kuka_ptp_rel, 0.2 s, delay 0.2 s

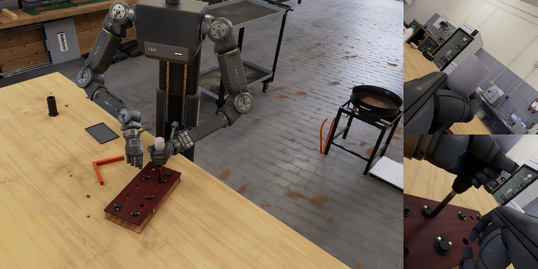R joints 31 23 -67 93 3 -44 46, 505 18 847, 22 13 -97, 84 49 26, 3, tips 14 28 91, 16 50 92, 6 37 62, -8 33 55, -18 33 50. L joints 14 29 -51 88 -107 -29 -137, 536 54 950, 50 -87 5, -85 -50 -15, 0, tips 29 -55 86, 17 -31 59, 4 -29 59, -7 -26 55, -18 -25 53. Torso joints 818. Base. Camera 1541 431 1787, -81 -14 -57, -22 97 8

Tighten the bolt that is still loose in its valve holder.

R: GRIP(2.8)
